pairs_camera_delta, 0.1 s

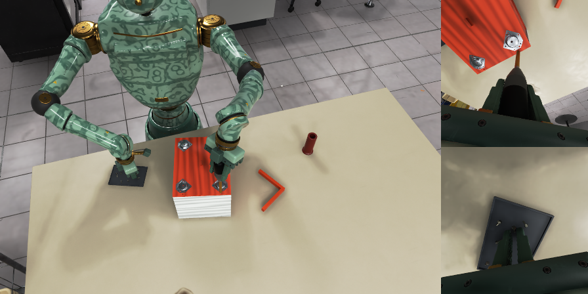R -365 114 1401, 1 58 82, 45 72 -52, 10. L -6 80 1032, -18 74 65, 75 53 -40, 36. Base. Camera 1219, -2 -58 -82

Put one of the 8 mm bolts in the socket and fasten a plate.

R: position x=+0 y=+1 z=+0 rotation rx=+0.1 ry=+0.0 rz=+0.0 grip=+1 | L: position x=+0 y=+3 z=+3 rotation rx=+0.1 ry=+0.0 rz=+0.0 grip=-10 | base forward=+0 left=+0 turn_left=+0.0
